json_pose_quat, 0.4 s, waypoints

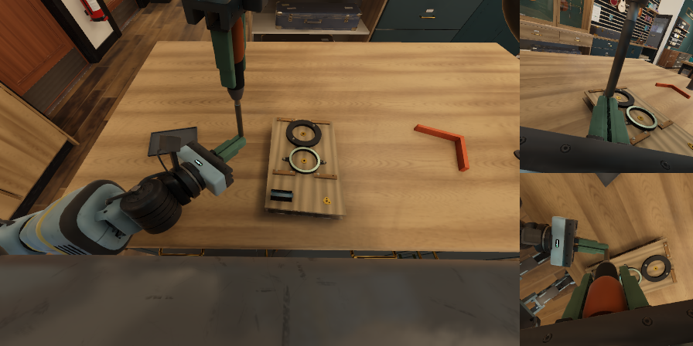R 482 44 295, 1 3 -100, 97 -26 0, 37. L 475 51 137, 77 -63 -10, -63 -77 0, 2. Base. Camera 208 1 451, 51 1 -86, 1 -100 0
{"right": {"position": [0.482, 0.044, 0.295], "rotation": [0.009, -0.793, -0.609, -0.012], "gripper": 0.037}, "left": {"position": [0.475, 0.051, 0.137], "rotation": [0.226, 0.697, -0.249, 0.633], "gripper": 0.002}, "base": [0.000, 0.000, 0.000]}

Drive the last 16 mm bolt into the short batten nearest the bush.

{"right": {"gripper": 0.000}, "left": {"position": [0.475, 0.051, 0.148], "rotation": [0.226, 0.695, -0.249, 0.635], "gripper": 0.000}}
